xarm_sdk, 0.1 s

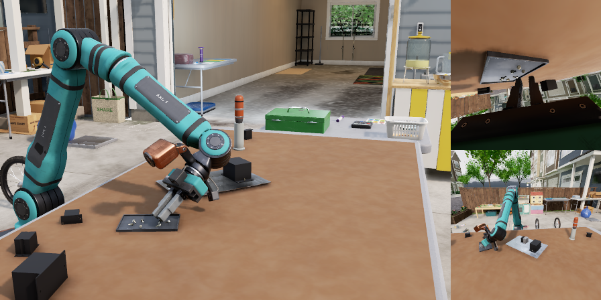R 678 -354 34, -43 -67 -60, 84 -54 0, 14. Camera 1116 -1372 475, -25 94 -25, 97 26 0
arm.set_servo_cartesian([677.6, -354.3, 33.9, -180.0, 53.2, 57.2])
arm.set_gripper_position(108)

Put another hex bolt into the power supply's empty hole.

arm.set_servo_cartesian([677.7, -354.8, 26.0, -179.5, 55.0, 57.3])
